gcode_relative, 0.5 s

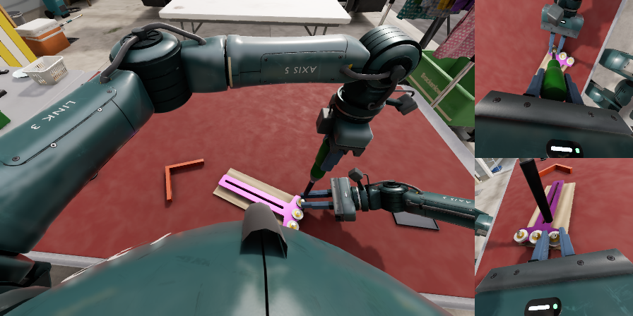R 386 -166 799, 8 91 -41, 100 -9 -1, 21. L 386 -157 999, 1 0 -100, -100 8 -1, 37. Base. Camera 104 7 1324, 63 6 -78, 10 -100 0

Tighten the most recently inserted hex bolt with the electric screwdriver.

T2 G91 G1 X-2.6 Y-0.4 Z-27.6 A0.0 B0.0 C0.0 S14.6
